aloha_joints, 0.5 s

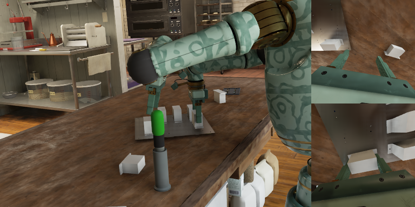R joints 71 -7 -77 56 91 -106 -141, 513 61 53, 1 -1 -100, 82 -57 2, 66. L joints 71 56 -68 112 101 -116 131, 483 302 152, 16 14 -98, -64 76 0, 81. Torso joints 306. Base. Camera -495 1016 476, 78 -58 -25, -61 -79 -7
[1.234, 0.976, -1.192, 1.961, 1.770, -2.029, 2.287, 0.73, 1.242, -0.122, -1.352, 0.980, 1.596, -1.846, -2.465, 0.60, 0.306, 0.000, 0.000, 0.000]

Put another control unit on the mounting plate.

[1.234, 0.976, -1.192, 1.962, 1.770, -2.029, 2.288, 0.73, 1.236, -0.134, -1.349, 0.948, 1.586, -1.826, -2.492, 0.51, 0.306, 0.000, 0.000, 0.000]
